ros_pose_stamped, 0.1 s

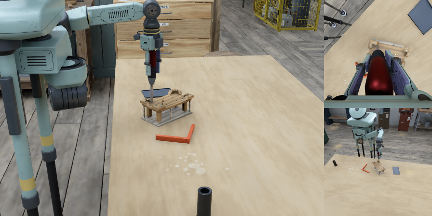R 501 377 218, -1 0 -100, 61 80 0, 35. Base. Camera 477 -1224 760, 4 91 -41, 100 -4 0
pose: {position: {x: 0.5012, y: 0.3765, z: 0.2181}, orientation: {x: -0.320, y: -0.947, z: 0.000, w: 0.004}}
gripper: {position: 0.0353}
base: {forward: 0.0000, left: 0.0000, turn_left: 0.000}

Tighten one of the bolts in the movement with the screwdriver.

pose: {position: {x: 0.5021, y: 0.3773, z: 0.2101}, orientation: {x: -0.321, y: -0.947, z: 0.002, w: -0.001}}
gripper: {position: 0.0000}
base: {forward: 0.0000, left: 0.0001, turn_left: 0.000}
